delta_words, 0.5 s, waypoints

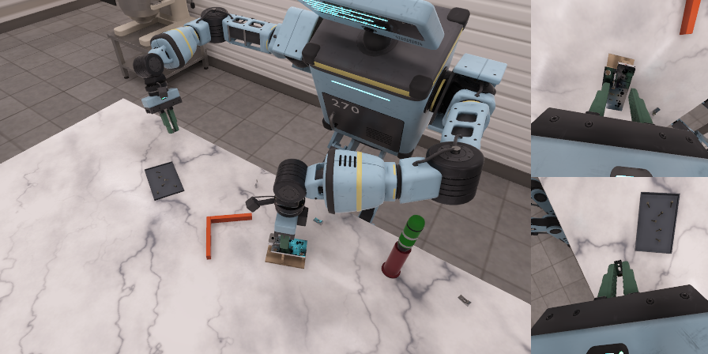R -304 692 908, 25 92 -31, -74 -3 -68, 12. L 58 717 493, -1 100 1, 20 0 98, 35. Base. Camera 798, 1 71 70, 100 -1 0

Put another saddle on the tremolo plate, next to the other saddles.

R right 77 up 54 near 75 tipnear 17 ccw 8 tipright 8 close 12 L up 2 B500500500
